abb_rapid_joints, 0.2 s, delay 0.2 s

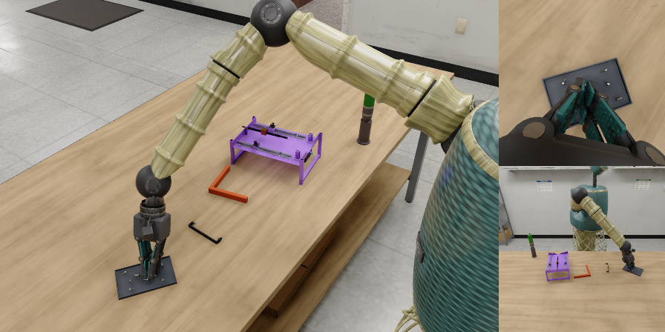R joints 114 22 32 92 -27 -30 -67, 810 -79 29, 4 42 -91, 100 -10 0, 5. Torso joints 605. Base. Camera 414 646 946, 14 -78 -61, -99 -15 -3
MoveAbsJ [114.4,22.4,31.8,92.0,-26.6,-29.6,-66.8], vmax, fine, tool0;
g_MoveTo 5.0;
Set_torso [604.6];
Set_base [0.0,0.0,0.0];

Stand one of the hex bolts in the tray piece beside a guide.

MoveAbsJ [115.0,22.5,31.7,92.3,-26.5,-30.0,-66.7], vmax, fine, tool0;
g_MoveTo 0.0;
